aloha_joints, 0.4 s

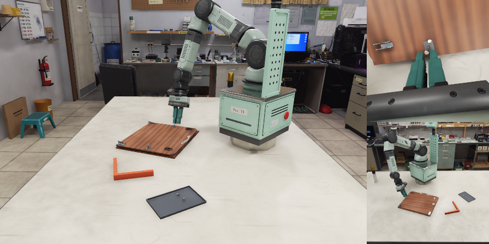R joints 5 57 21 118 9 14 63, 354 124 38, -16 32 -93, 90 43 -1, 10. Camera -596 1012 487, 67 -66 -33, -70 -72 1
[0.096, 0.994, 0.362, 2.060, 0.165, 0.247, 1.095, 0.11]

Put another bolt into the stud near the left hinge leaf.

[0.120, 0.942, 0.366, 2.073, 0.166, 0.291, 1.088, 0.11]
